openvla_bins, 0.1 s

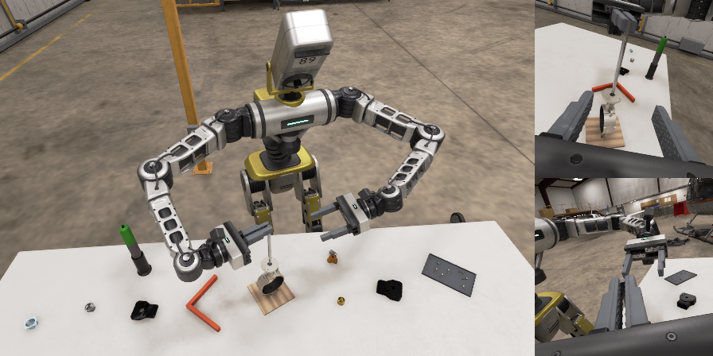R -3 129 806, 86 -35 37, 51 55 -66, 5. L 145 133 877, -93 37 2, -23 -63 74, 70. Base. Camera 944, -3 -76 -65

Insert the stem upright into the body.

128 129 129 128 128 128 0 128 128 128 128 128 128 162 128 128 128
